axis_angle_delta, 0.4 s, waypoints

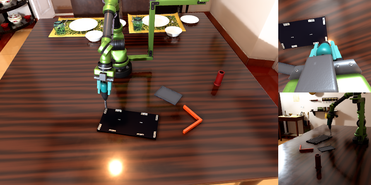R 385 -73 174, 26 -13 -96, -21 -97 7, 40. Camera 1111 41 865, -71 6 -70, 9 100 0

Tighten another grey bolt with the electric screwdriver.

position: 0.8 0.5 -0.8; rotation: -0.43 0.90 0.01 3.3; gripper: 3.0
